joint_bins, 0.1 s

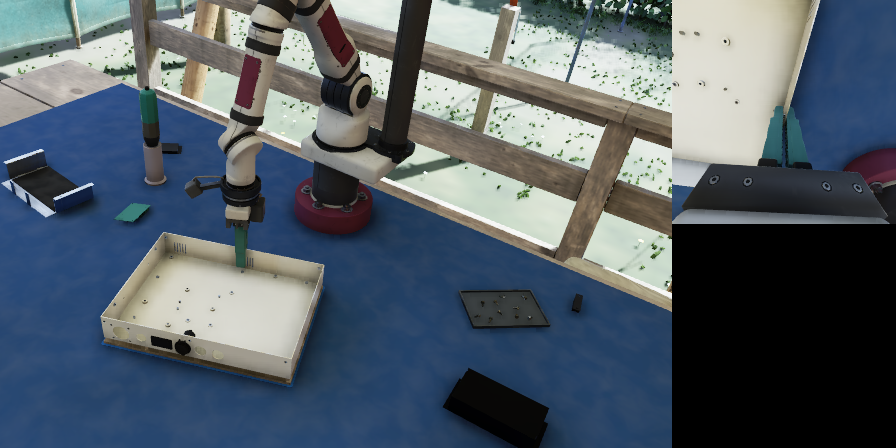R joints 5 30 133 -4 21 -131, 285 -23 35, -1 1 -100, -87 -49 0, 3. Camera 969 546 768, -71 -39 -58, -54 84 9

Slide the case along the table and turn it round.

128 128 129 126 128 130 71
